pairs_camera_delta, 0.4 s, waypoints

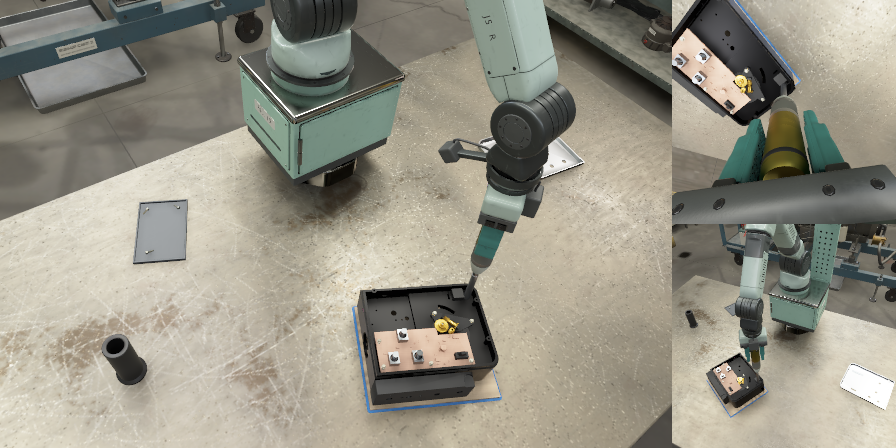R 232 20 761, 1 64 76, 38 -71 59, 42. Camera 829, 8 -60 -80

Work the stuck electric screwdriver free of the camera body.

position x=+0 y=+5 z=+6 rotation rx=+0.9 ry=-15.0 rz=-17.3
